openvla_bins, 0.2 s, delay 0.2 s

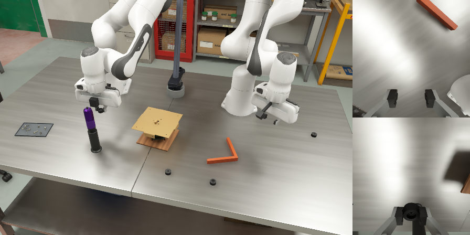R -343 -39 1315, -1 79 61, 97 16 -19, 24. L 397 6 1223, -1 80 60, -66 -46 60, 44. Camera 1653, 1 -80 -61

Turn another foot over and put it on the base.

161 134 113 128 128 128 1 163 132 142 128 90 98 139
